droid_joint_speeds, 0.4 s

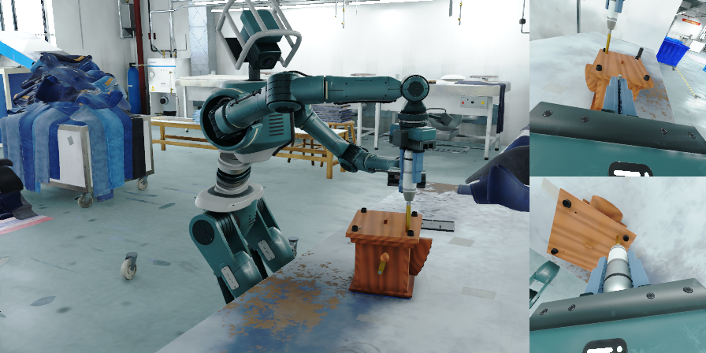R joints 114 34 -117 55 -67 90 -33, 591 -321 304, 1 0 -100, 77 -64 1, 31. L joints 45 18 -49 77 -61 48 -75, 529 -71 206, 9 -99 -8, -100 -9 1, 2. Torso joints 386. Base. Camera 816 -1626 623, -41 88 -24, 91 42 -2

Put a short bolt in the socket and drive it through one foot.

[0.10, -0.05, 0.04, -0.07, 0.02, 0.15, 0.00, 1.00, 0.00, 0.00, 0.00, 0.01, 0.00, 0.00, 0.00, 0.96, 0.001, 0.000, 0.000, 0.000]
